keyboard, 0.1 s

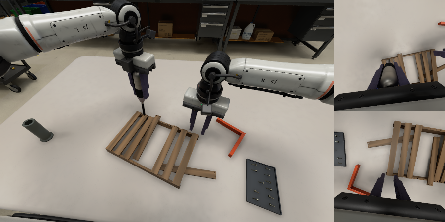R 118 431 296, 0 100 0, -90 0 43, 33. L -102 351 411, 1 100 2, 87 0 -50, 36. Base. Head 6 48. Camera 510, 0 74 67, 100 0 0

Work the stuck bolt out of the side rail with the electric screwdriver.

L> x35
